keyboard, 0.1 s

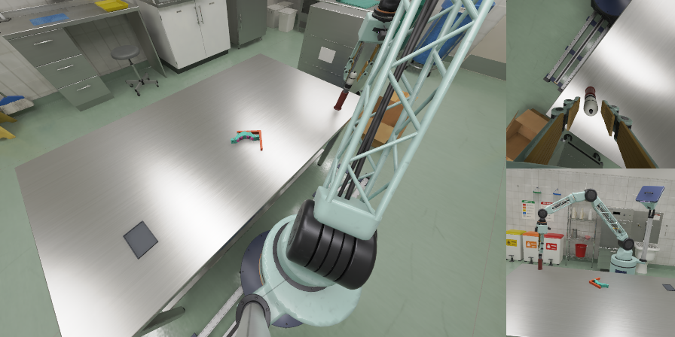R 528 461 902, 0 100 5, -97 -1 25, 56. Base. Head -30 56. Camera 666, 0 83 56, 100 0 0

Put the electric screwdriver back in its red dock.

> r15
